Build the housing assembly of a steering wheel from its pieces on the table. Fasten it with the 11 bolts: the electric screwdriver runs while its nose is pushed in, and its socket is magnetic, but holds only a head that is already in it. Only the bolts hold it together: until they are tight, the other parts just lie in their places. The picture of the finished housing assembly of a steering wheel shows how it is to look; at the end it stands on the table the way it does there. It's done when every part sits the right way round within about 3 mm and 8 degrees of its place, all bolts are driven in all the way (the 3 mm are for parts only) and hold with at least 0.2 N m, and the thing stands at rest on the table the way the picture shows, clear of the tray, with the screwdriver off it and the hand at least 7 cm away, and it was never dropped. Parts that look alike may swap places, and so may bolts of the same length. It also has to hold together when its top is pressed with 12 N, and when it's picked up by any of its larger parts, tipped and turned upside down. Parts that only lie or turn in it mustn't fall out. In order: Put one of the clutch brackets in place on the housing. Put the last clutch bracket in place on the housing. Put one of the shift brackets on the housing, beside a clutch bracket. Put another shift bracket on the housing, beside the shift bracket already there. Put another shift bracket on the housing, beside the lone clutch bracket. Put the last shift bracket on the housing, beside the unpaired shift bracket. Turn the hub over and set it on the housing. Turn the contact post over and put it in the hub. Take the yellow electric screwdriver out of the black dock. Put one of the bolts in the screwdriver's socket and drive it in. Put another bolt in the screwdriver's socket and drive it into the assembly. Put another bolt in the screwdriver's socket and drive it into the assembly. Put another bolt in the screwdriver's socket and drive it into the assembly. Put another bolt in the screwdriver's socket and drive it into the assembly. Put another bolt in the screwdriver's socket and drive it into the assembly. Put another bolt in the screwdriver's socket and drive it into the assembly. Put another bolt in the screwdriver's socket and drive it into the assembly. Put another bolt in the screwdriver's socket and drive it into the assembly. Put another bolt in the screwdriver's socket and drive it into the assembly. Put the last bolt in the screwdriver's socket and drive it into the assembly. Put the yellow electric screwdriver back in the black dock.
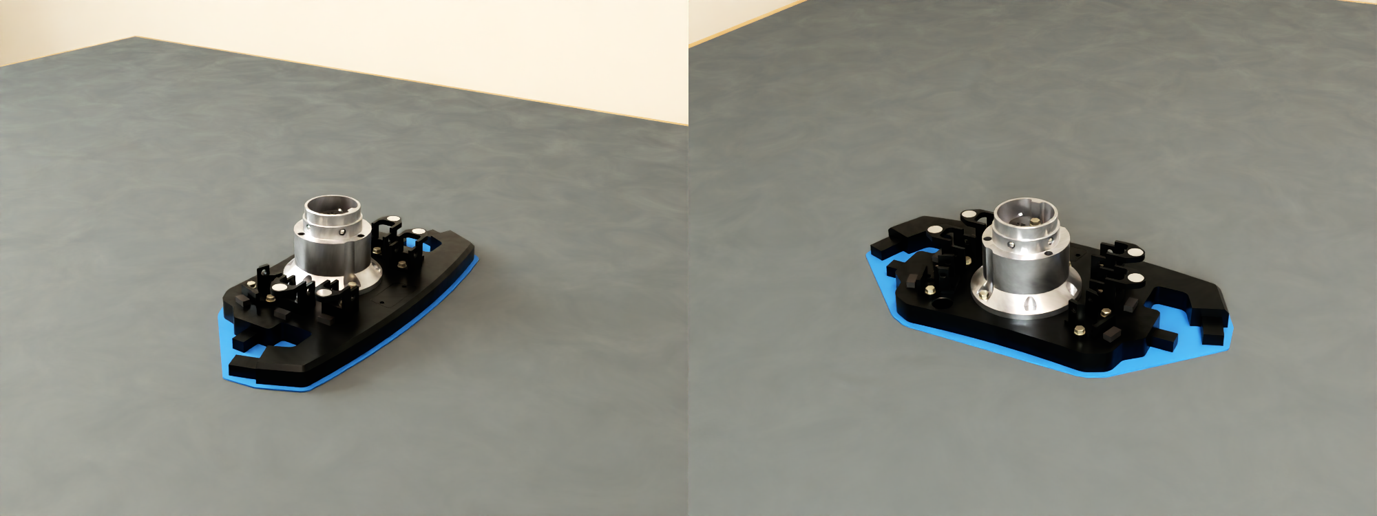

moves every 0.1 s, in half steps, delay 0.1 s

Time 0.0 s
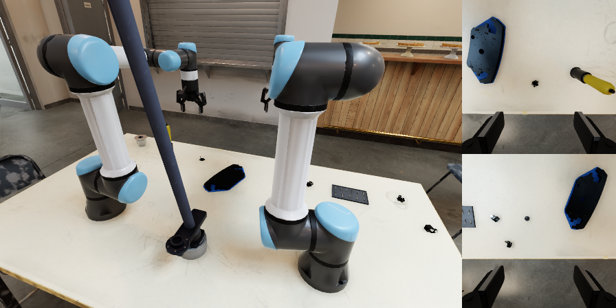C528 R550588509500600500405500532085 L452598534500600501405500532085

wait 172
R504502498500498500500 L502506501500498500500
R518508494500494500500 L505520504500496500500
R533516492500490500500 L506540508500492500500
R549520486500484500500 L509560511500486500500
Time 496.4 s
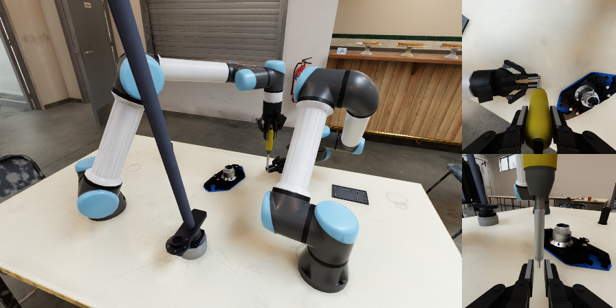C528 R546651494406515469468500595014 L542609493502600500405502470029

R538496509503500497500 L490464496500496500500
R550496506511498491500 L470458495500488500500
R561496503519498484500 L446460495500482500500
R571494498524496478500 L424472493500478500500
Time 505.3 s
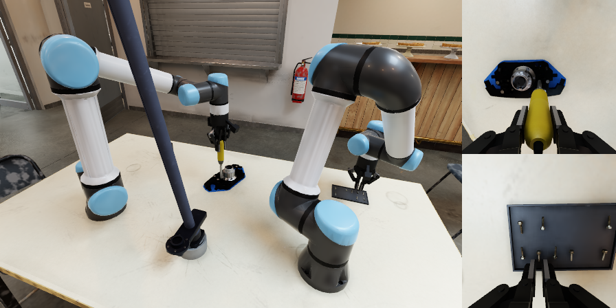C528 R644662475500600500406500535008 L489621488502600500438502422029

hold
L500502500
L500502500
L500502500
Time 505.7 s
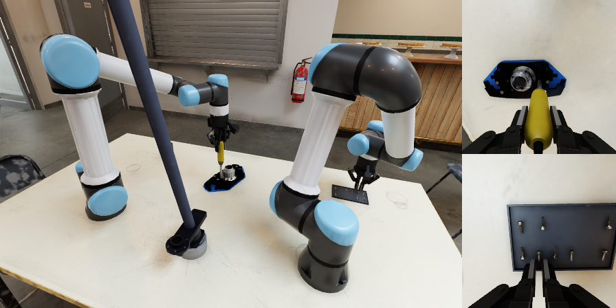C528 R644662475500600500406500535008 L489622488502600500438502422029

L500502500
L500502500
L500502500
hold
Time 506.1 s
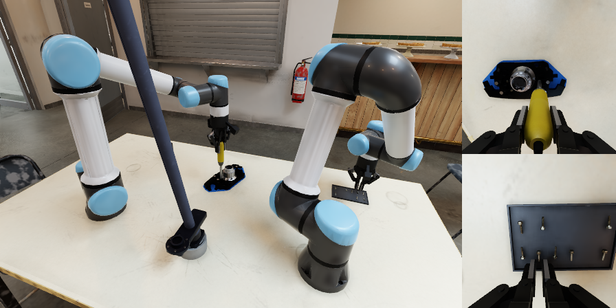C528 R644662475500600500406500535008 L489623488502600500438501422029

L500502500
hold
hold
hold
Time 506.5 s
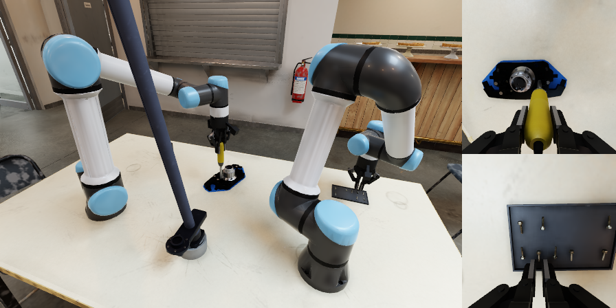C528 R644662475500600500406500535008 L489624488502600500438502422029

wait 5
L500500500
L500504500
L500508500
L500510500
L500512500
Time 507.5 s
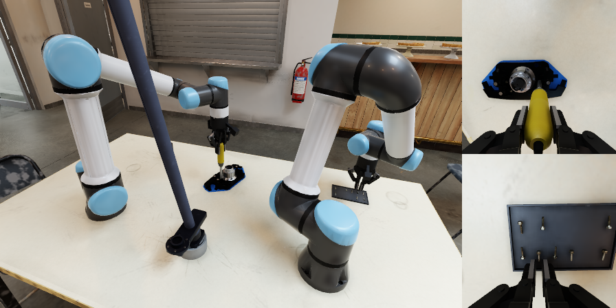C528 R644662475500600500406500535008 L489624488502600500438501422029

hold
hold
hold
hold
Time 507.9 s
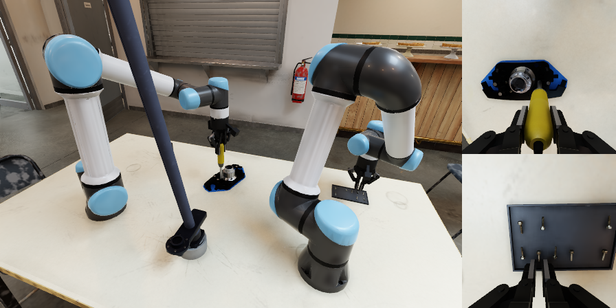C528 R644662475500600500406500535008 L489625488502600500438501422029

L498508499
L498510499
hold
L500508500
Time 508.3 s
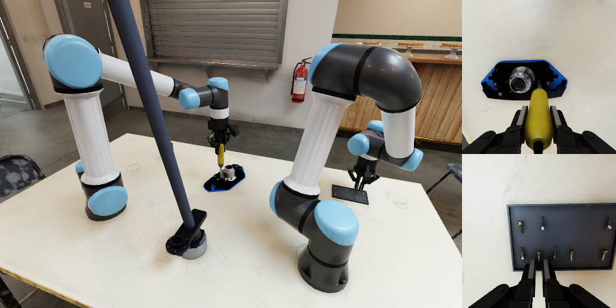C528 R644662475500600500406500535008 L489625488502600500438501422029

hold
hold
L498510499
hold
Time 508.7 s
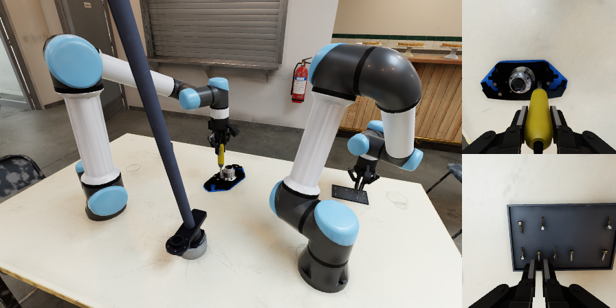C528 R644662475500600500406500535008 L489625488502600500438501422029

hold
hold
hold
hold
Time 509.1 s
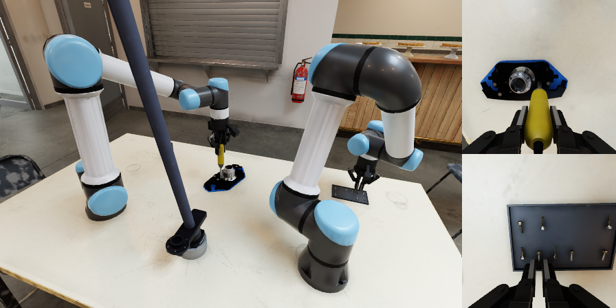C528 R644662475500600500406500535008 L489626488502600500438501422029

hold
hold
L500510500
hold
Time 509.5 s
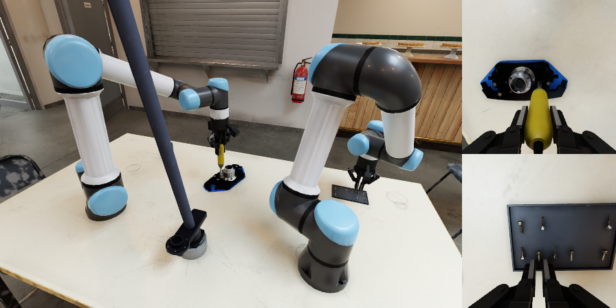C528 R644662475500600500406500535008 L489626488502600500438501422029

hold
L498508499
hold
hold
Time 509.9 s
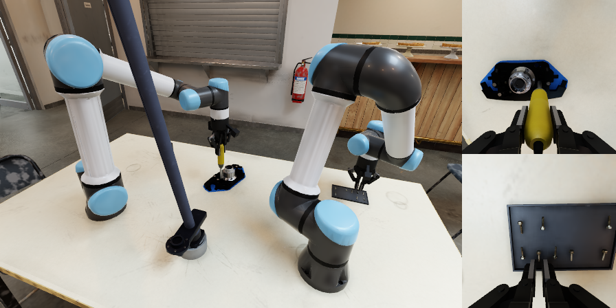C528 R644662475500600500406500535008 L489626488502600500438501422029

hold
L498510499
hold
hold
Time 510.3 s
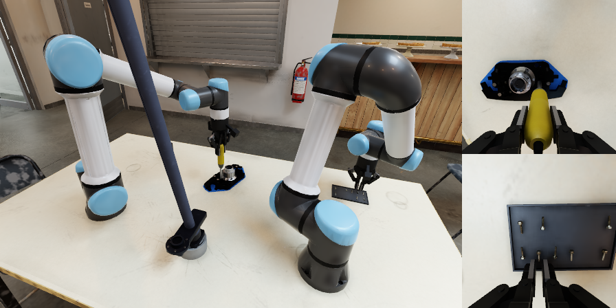C528 R644662475500600500406500535008 L489626488502600500438501422029

L500508500
hold
hold
L498510499
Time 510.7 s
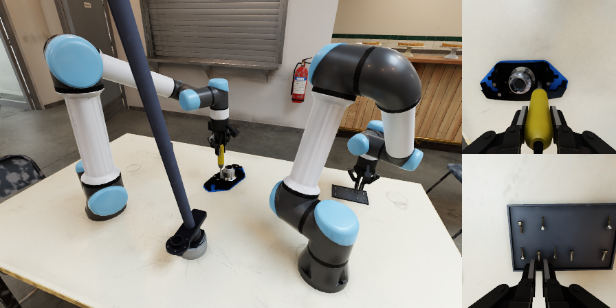C528 R644662475500600500406500535008 L489626488502600500438501422029

hold
hold
hold
hold
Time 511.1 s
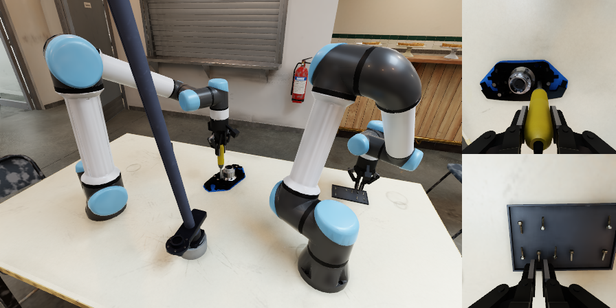C528 R644662475500600500406500535008 L489626488502600500438501422029

hold
hold
hold
hold
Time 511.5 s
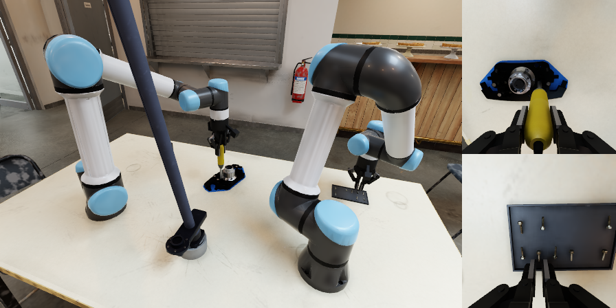C528 R644662475500600500406500535008 L489626488502600500438501422029

hold
L500508500
hold
hold
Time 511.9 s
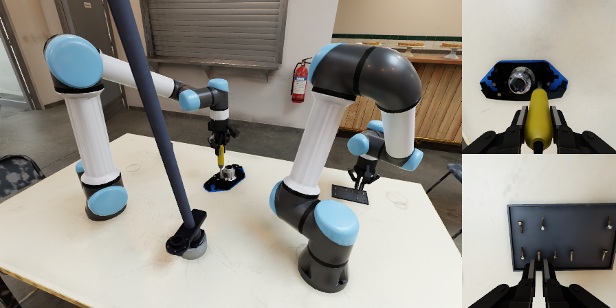C528 R644662475500600500406500535008 L489626488502600500438501422029

hold
L498510499
hold
hold
hold
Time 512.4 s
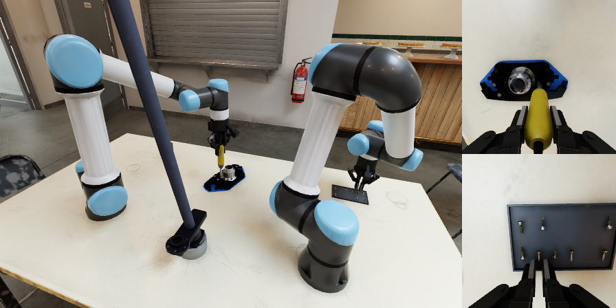C528 R644662475500600500406500535008 L489627488502600500438501422029

hold
hold
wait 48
R500504500
R500506500
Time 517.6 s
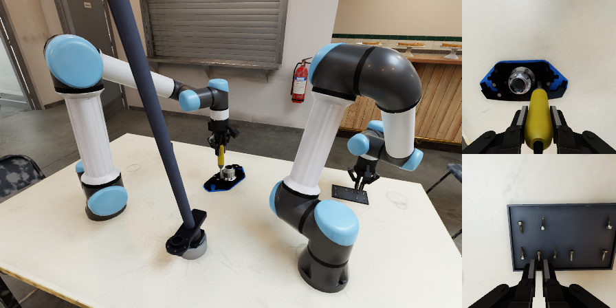C528 R644662475500600500406500535008 L489627488502600500438501422029

R500506500
R500506500
R500506500
R500504500
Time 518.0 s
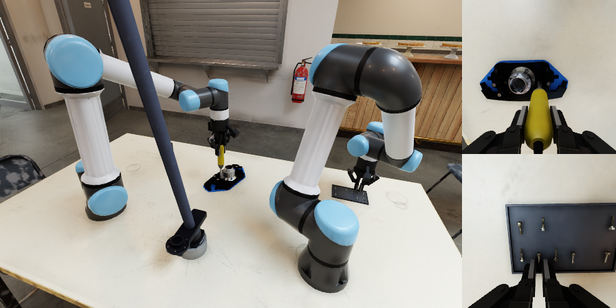C528 R644664475500600500406500535008 L489627488502600500438501422029

R500504500
R500506500
R500506500
R500504500
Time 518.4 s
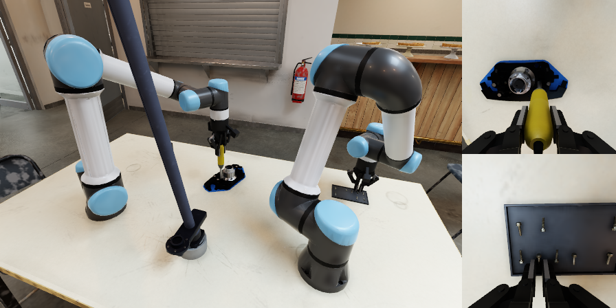C528 R644665475500600500406500535008 L489627488502600500438501422029

R500504500
R500506500
hold
R500506500
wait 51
R497502500500498500500
R497502500500496500500
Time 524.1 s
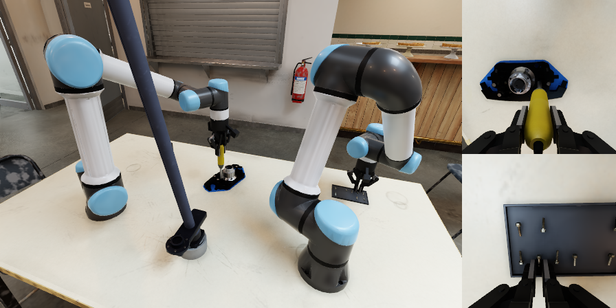C528 R644665475500600500406500535008 L489627488502600500438501422029

hold
hold
hold
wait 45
R500502500500500500497
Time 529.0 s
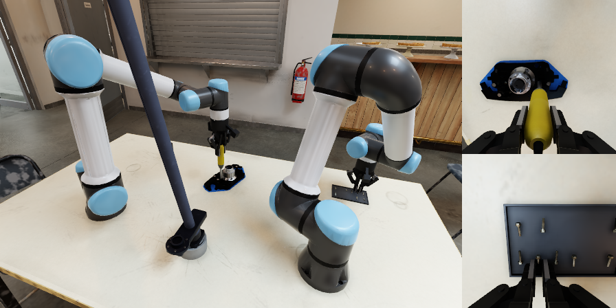C528 R644665475500600500406500533008 L489627488502600500438501422029

hold
hold
hold
R500494500
R500478500
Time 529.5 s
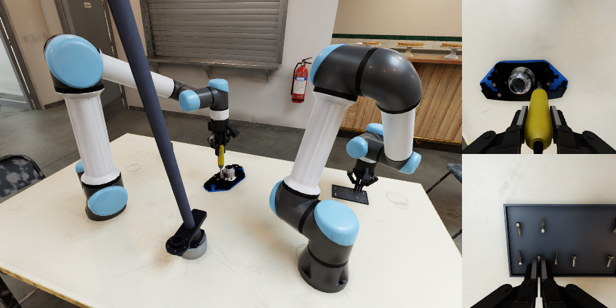C528 R644665475500600500406500533002 L489627488502600500438501422029

R493464502499502504500
R479456503496506510500
R461460506493512518500
R437466512489518525500
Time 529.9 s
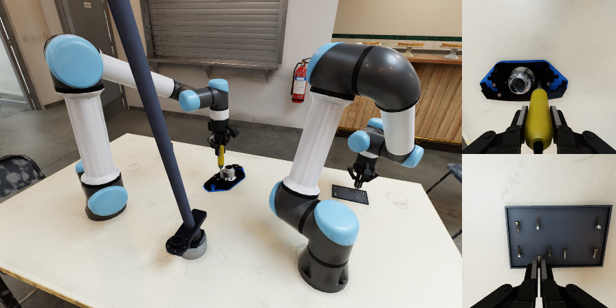C528 R641658476495600499407496536002 L489627488502600500438501422029

R424478514487520531500
R423484516485520532500
R420490516483522532500
R419492514481520531500
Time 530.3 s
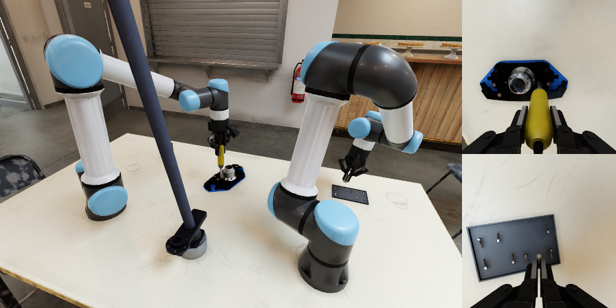C528 R625653479473596491416482551002 L489627488502600500438501422029

R416496515481520531500 L500500500
R416498515481520531500 L500486500
R416500515481520531500 L504470501
R419502514478518531500 L511450499
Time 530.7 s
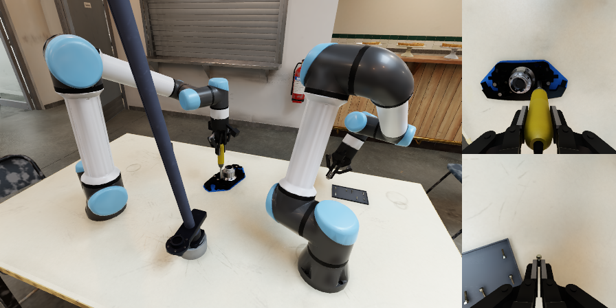C528 R607652482452586484430473566002 L489624488502600500438501422029

R420502516477518530500 L530436499
R422502517477516530500 L552434500
R421502519475516529500 L571440503
R418504516474516530500 L581448507
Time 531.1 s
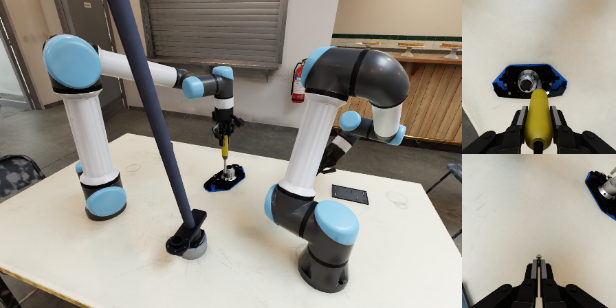C528 R589652485433571477445473579002 L497611488502600501438502422029

R419504514475514529500 L583458508
R418504516472514529500 L588462508
R418504516471512528500 L588468508
R419504514471510528500 L588476508
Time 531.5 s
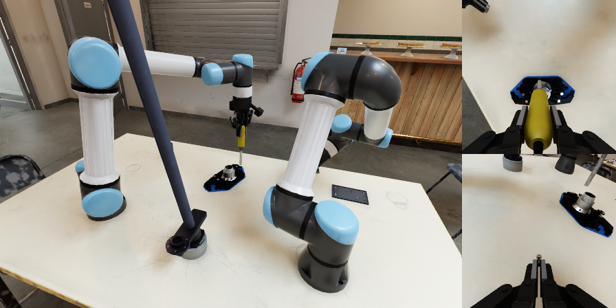C528 R571653489418550472458480589002 L516602490501600500438501422029

R419500514471510528500 L590486509
R418500516471510528500 L593494509
R426498515473508525500 L583508508
R443498514479506521500 L560524507
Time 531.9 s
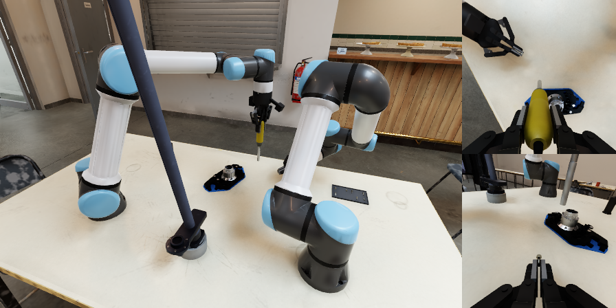C528 R554653492409528469466493594002 L536600492501600500438501422029

R460498510484504515500 L533530505
R475498505489502509500 L510524504
R486498504495502506500 L500514503
hold
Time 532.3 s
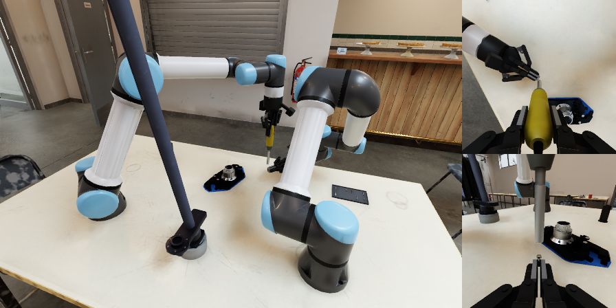C528 R546652494406516469468500595002 L542605492502600500438501422029

R498502499499500502500
R500500500 L500496500
hold
hold
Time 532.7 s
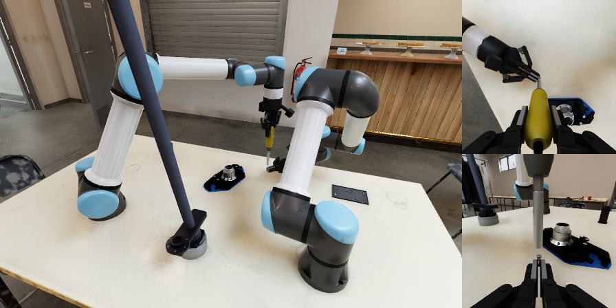C528 R546652494406515469469500595002 L542606493502600500438502422029

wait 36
L502502501
L502508504
L502514504
L499516502
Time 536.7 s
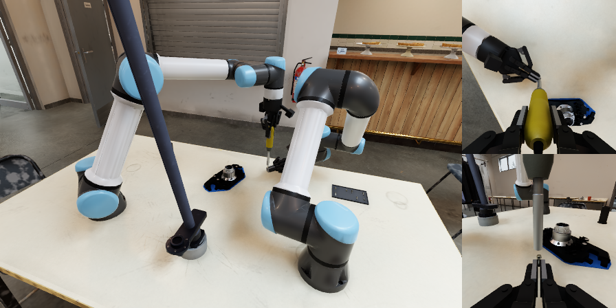C528 R546652494406515469469500595002 L542607493502600500438502422029

L498512499
L502506501
L503502503
L506502502
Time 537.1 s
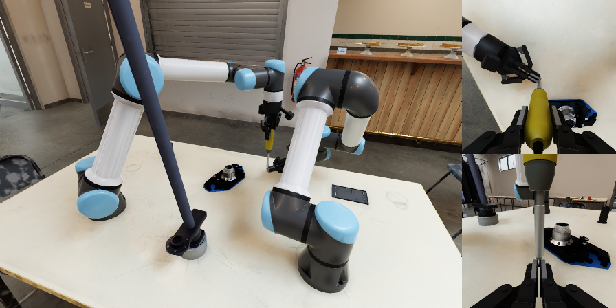C528 R546652494406515469469500595002 L542609493502600500438501422029

L504502498
L501502496
L497500495
L494500500
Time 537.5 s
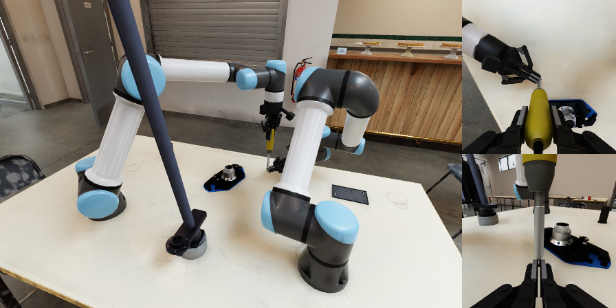C528 R546652494406515469468500595002 L543609493501600501438501422029

L495500503
L500500503
hold
hold
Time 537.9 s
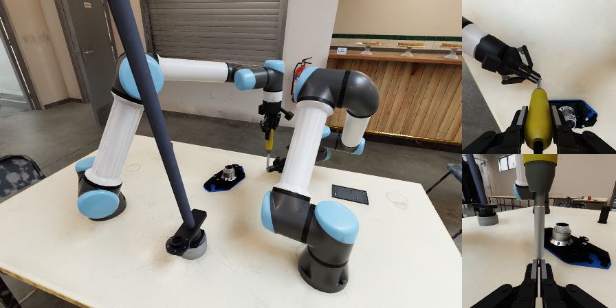C528 R546652494406515469469500595002 L542609493502600500438501422029

hold
hold
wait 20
L500500500502490501500
L502500501502472501500
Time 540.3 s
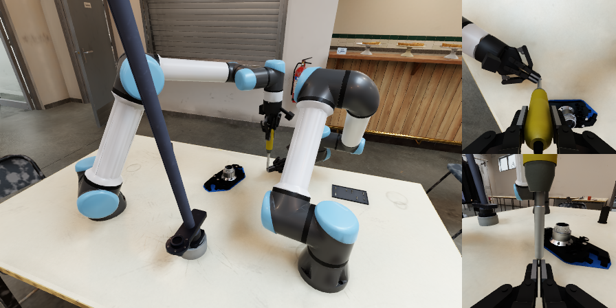C528 R546652494406515469469500595002 L543609493502600500440501420029

L502500501500458500500
L500500500500454500500
L500500500503458500500
L500500500503464500500
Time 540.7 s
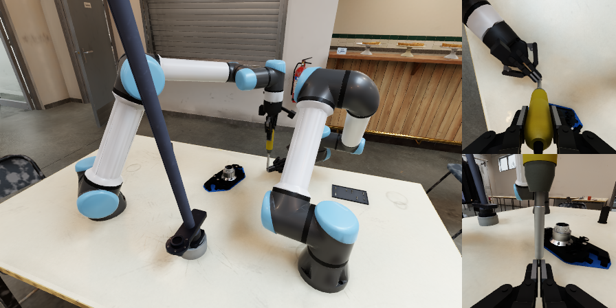C528 R546652494406515469469500595002 L543609493502600501469501405029

L500500500500486500500
L502500501500518500500
L500500500500538500500
L500500500500546500500
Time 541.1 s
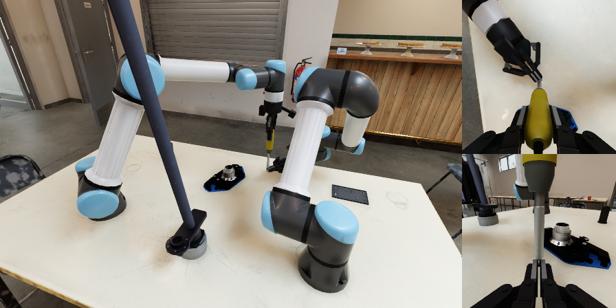C528 R546652494406515469469500595002 L543609493502600501462501407029

L500500500500546500500
L500500500500546500500
L500500500500546500500
L500500500500544500500
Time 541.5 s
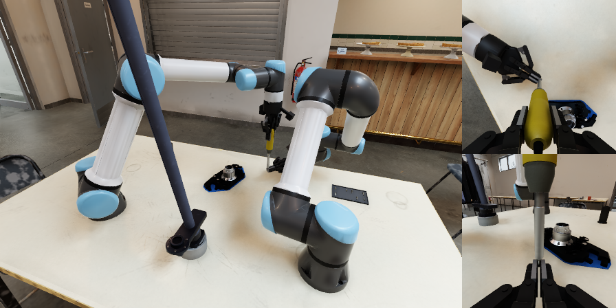C528 R546652494406515469469500595002 L543609493502600500432502427029

L500500500500544500500
L500498500500546500500
L502498501500544500500
L502498501500544500500
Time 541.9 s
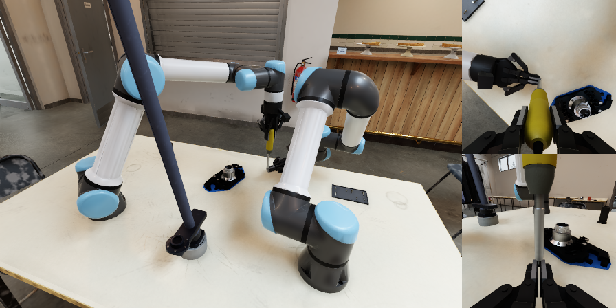C528 R546652494406515469469500595002 L543610493502600500411501454029

L502498501500542500500
L500498500503540500500
L500498500503520500500
L500498500501486498500
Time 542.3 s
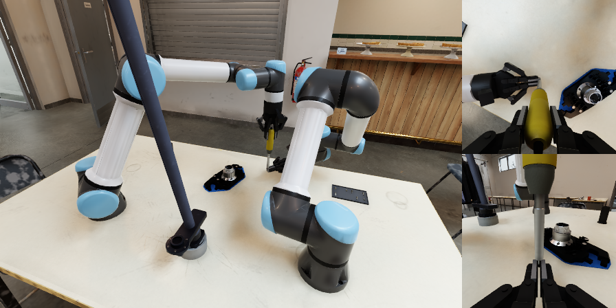C528 R546652494406515469469500595002 L543610493502600500402502478029

L500500500500476500500
L500500500500492500500
L502502501503502500500
hold
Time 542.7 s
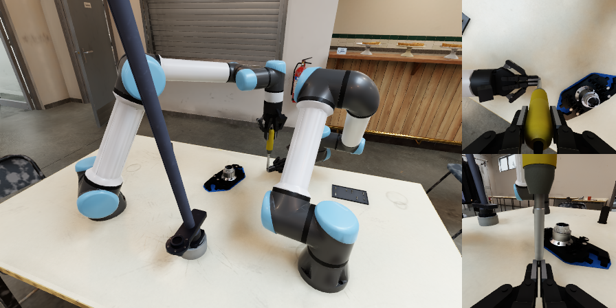C528 R546652494406515469469500595002 L543610493502600500405501470029

L500500500501502498500
hold
hold
L502500501
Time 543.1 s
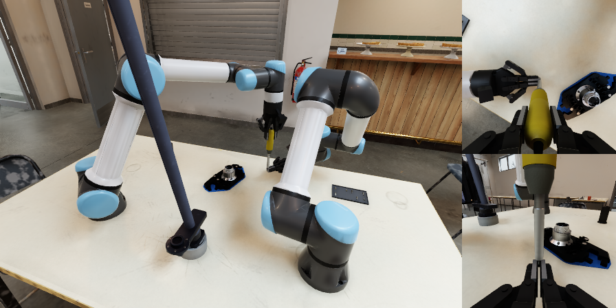C528 R546652494406515469469500595002 L543610493502600500404502470029

hold
hold
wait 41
R498500499500500500508
hold
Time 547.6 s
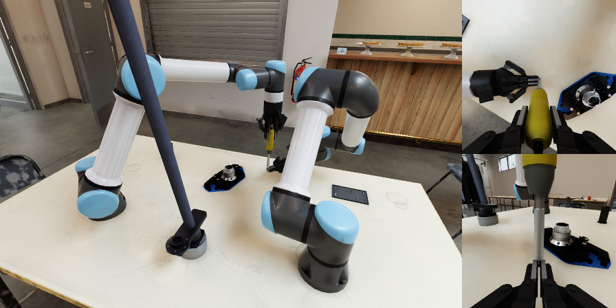C528 R546652494406515469469500595002 L543610493502600500404501470029

R500500500
hold
R504500501 L500496500
R515496505 L497482500
